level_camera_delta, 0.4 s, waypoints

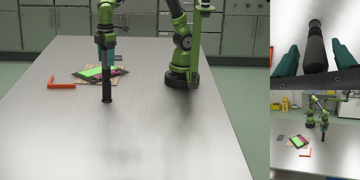R -115 527 1600, 0 100 -1, 53 -1 -85, 66. Camera 712, 0 38 92, 100 -1 0

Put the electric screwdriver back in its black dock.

R532490521
